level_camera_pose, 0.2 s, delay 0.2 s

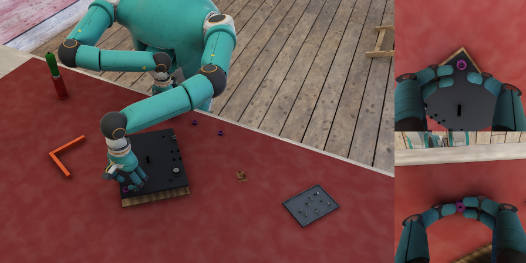R -120 915 1020, 0 100 0, 90 0 -44, 10, tips 0 -15 129, 12 12 130, -12 12 131. L -201 844 625, 1 100 -3, -90 3 44, 23, tips 0 21 130, 12 -19 130, -12 -19 131. Base. Camera 918, 0 70 71, 100 -1 0
R470729505500600500590500456010t500500500i500500500m500500500 L450711406501600497410503544023t500500500i500500500m500500500 B500500500

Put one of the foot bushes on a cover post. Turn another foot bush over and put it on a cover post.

R470729505500600500590500456006t500502499i500497498m500498499 L462707420500600500410501544023t500499500m500501500
